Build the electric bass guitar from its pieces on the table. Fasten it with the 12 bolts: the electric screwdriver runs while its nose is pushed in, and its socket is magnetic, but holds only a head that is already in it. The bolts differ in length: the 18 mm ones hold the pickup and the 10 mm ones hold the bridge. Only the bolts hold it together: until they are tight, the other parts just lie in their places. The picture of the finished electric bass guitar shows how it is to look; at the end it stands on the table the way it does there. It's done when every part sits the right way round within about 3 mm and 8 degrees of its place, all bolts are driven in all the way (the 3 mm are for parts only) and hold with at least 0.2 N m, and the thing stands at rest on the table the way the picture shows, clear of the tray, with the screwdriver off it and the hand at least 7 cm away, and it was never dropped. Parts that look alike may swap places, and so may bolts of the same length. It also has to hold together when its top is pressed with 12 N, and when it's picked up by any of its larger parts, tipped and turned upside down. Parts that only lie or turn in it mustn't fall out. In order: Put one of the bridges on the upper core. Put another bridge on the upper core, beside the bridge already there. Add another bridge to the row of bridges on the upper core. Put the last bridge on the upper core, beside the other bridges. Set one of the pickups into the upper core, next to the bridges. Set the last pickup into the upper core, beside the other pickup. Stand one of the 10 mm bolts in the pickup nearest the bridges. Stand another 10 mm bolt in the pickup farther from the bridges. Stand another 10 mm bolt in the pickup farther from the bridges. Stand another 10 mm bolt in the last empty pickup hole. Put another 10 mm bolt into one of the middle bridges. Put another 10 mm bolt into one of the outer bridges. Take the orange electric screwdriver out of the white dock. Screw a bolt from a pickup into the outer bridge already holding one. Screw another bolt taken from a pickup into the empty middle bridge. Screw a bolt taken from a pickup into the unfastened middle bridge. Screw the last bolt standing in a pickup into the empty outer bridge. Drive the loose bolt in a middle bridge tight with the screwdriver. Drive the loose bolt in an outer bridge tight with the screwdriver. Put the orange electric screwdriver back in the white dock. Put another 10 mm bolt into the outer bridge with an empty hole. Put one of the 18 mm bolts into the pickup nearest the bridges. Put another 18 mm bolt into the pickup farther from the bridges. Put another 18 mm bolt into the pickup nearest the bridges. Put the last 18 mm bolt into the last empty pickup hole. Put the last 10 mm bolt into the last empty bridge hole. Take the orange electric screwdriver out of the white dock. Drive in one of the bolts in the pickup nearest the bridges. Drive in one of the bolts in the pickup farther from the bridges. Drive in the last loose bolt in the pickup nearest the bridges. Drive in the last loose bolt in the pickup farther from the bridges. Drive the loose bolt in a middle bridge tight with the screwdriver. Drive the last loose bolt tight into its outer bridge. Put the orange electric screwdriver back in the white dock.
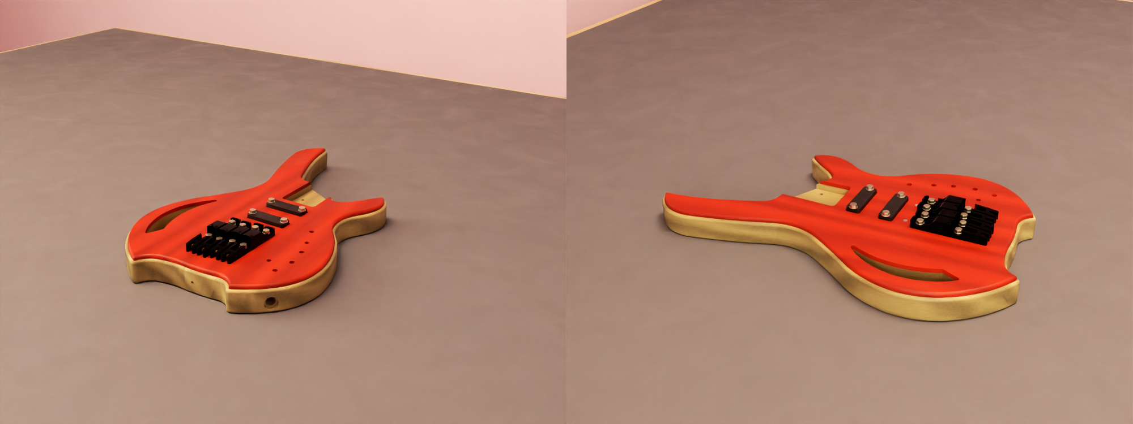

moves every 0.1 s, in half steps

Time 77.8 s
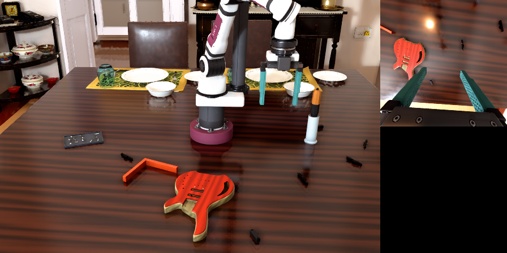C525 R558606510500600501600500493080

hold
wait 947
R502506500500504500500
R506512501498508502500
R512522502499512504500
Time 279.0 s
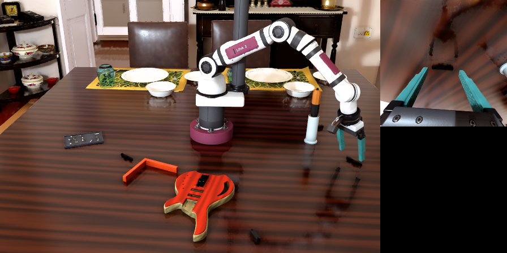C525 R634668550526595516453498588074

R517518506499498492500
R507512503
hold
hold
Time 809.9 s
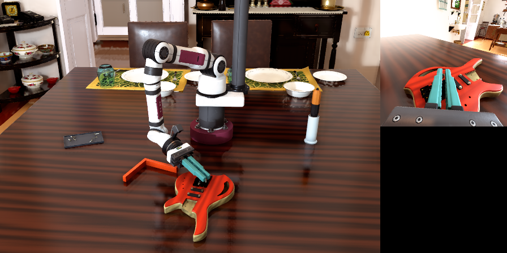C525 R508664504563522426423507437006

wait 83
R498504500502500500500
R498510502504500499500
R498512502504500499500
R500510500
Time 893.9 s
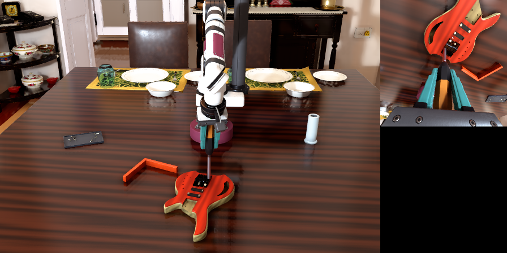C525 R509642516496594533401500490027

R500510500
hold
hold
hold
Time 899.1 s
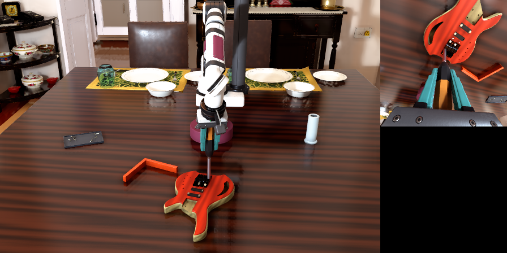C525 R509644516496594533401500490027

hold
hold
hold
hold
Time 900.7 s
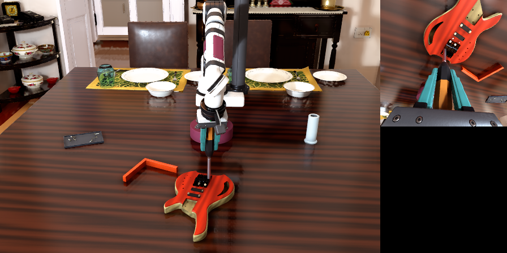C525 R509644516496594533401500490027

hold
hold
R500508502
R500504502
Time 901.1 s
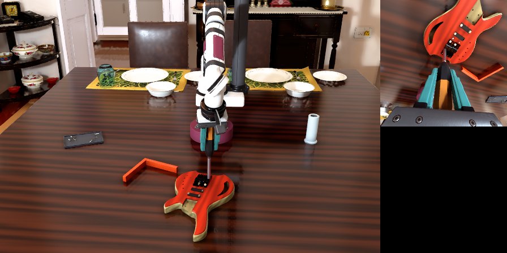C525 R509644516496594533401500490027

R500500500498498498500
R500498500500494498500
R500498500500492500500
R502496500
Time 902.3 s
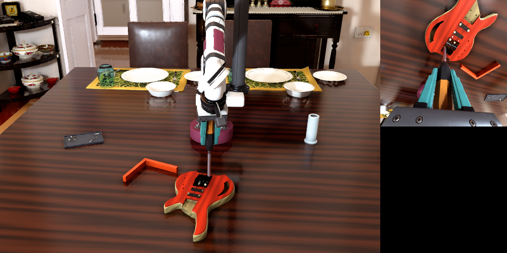C525 R509639516496595532401500489027

hold
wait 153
R499498494
R496496486
R492494475
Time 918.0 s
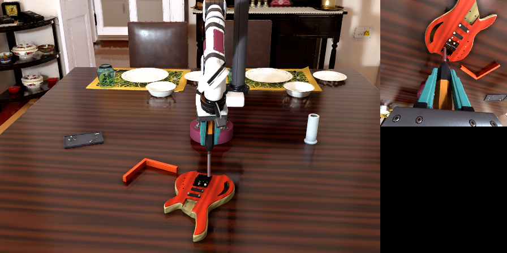C525 R509638514496594533401500489027

R487494464
R484498458
R484500458
R486502462
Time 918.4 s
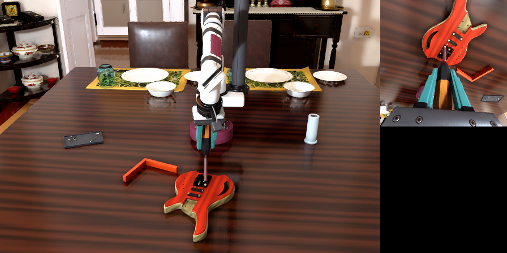C525 R506638506496594533401500489027

R489504467
R493510477
R494514487
R497512492
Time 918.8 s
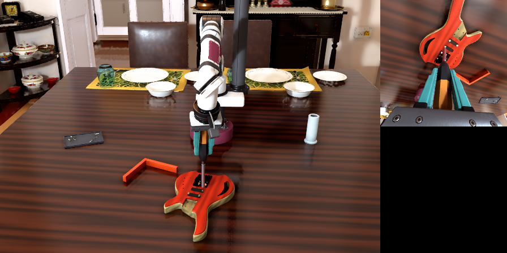C525 R504640501496594533401500489027

R500508498
R500506500
R500506500
R500506500
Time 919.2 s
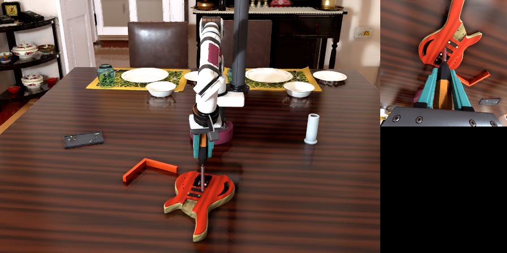C525 R504642501496595532401500489027

R500506500
R500508500
R500510502
R500510502
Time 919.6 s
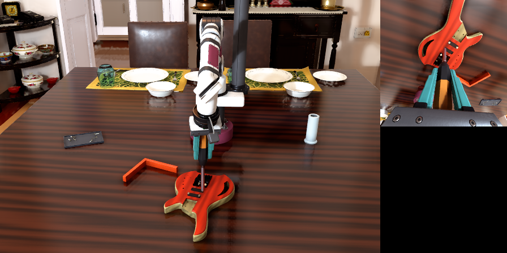C525 R504643501496595532401500489027

hold
hold
hold
R500500500
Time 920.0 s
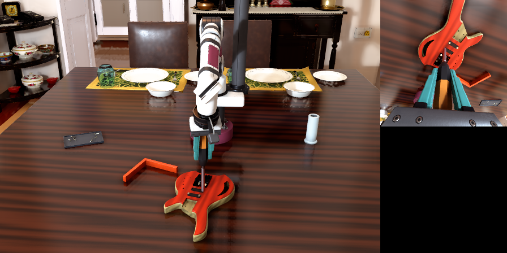C525 R504643501496595532401500489027

R500498500
R500498502
hold
hold
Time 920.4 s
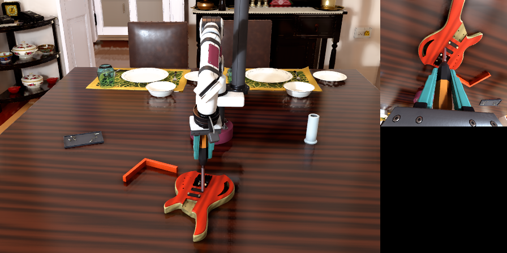C525 R504643501496595532401500489027

hold
hold
hold
hold
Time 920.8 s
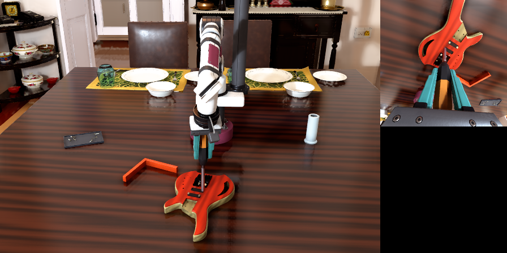C525 R504643501496595532401500489027

hold
hold
hold
hold
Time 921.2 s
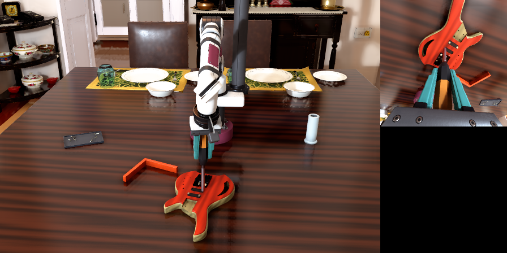C525 R504643501496595532401500489027

hold
hold
hold
hold
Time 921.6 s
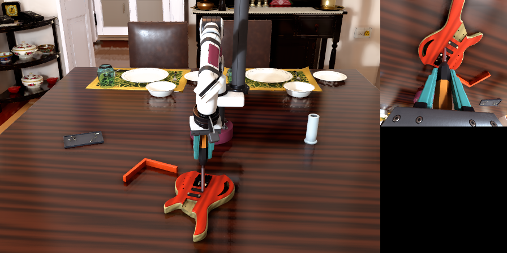C525 R504643501496595532401500489027

hold
hold
hold
hold
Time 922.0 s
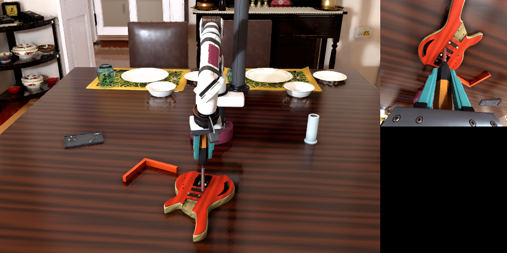C525 R504643501496595532401500489027

hold
hold
hold
hold
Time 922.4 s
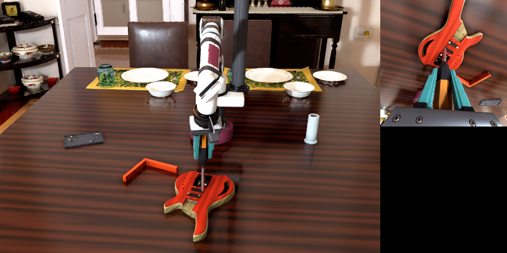C525 R504643501496595532401500489027

hold
hold
hold
hold
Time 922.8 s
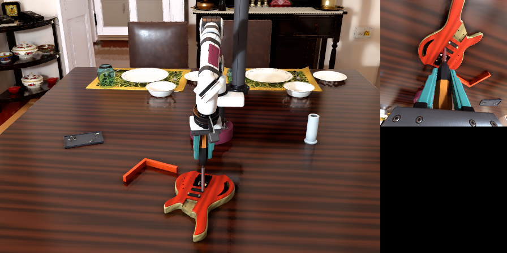C525 R504643501496595532401500489027

hold
hold
hold
hold
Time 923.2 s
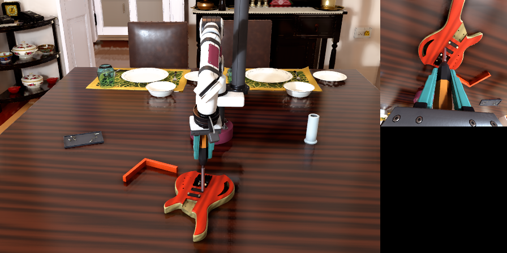C525 R504643501496595532401500489027

hold
hold
hold
hold
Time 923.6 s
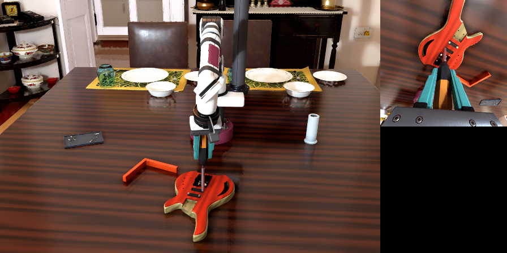C525 R504643501496595532401500489027

hold
hold
hold
hold
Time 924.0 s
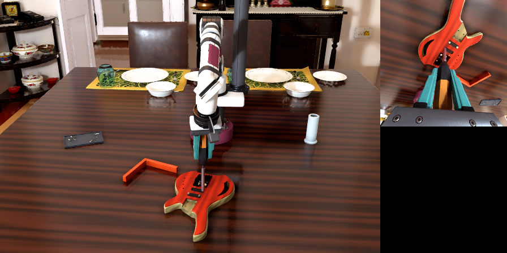C525 R504643501496595532401500489027

hold
hold
hold
R500496500
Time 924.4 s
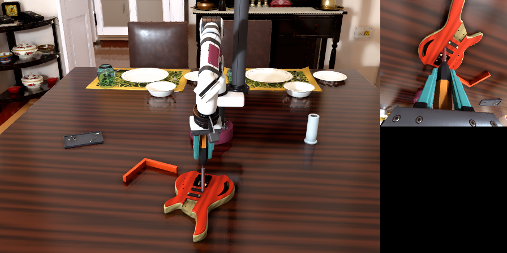C525 R504643501496595532401500489027

R500488500
R500476502
R501466506
R503468520
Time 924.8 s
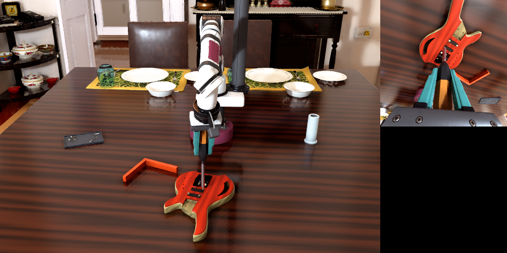C525 R504638502496595532401500489027

R506478540
R507488550
R509496549
R508500545
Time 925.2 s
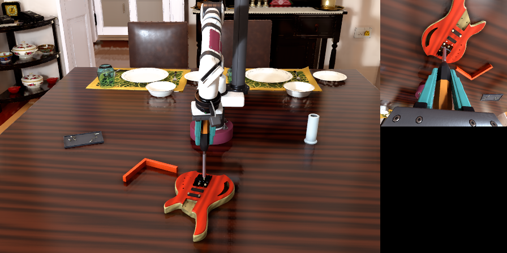C525 R506636511496595532401499489027

R508504539
R504508526
R502514512
R500514502
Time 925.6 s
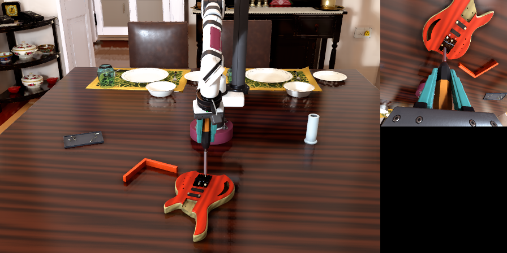C525 R506638517496595532401500489027

R500510500
hold
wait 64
R500500500
R500502500
